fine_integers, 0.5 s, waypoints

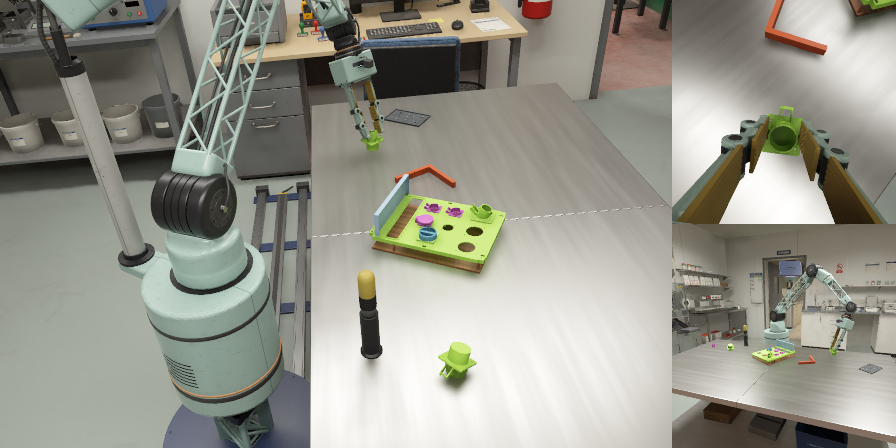R 814 18 858, -13 -36 -92, -94 33 1, 45. Base. Camera -683 -900 1708, 66 49 -57, 54 -84 -9
81407,1765,85804,16246,-22807,3124,4467,0,0,0

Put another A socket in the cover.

75082,-11959,90040,9666,-27082,2088,3586,0,2,-1
